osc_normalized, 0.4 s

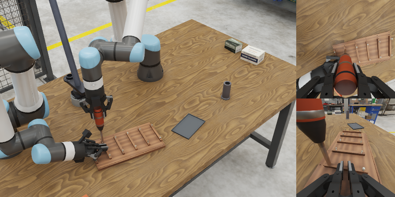R 380 -128 42, 9 90 -43, 99 -10 0, 10. L 340 -98 193, 0 1 -100, 50 87 1, 38. Camera 1312 -627 1140, -60 49 -63, 65 76 -2

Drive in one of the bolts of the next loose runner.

[0.000, 0.000, 0.000, 0.000, 0.000, 0.000, 0.75, 0.000, 0.000, 0.000, 0.000, 0.000, 0.000, 1.00]
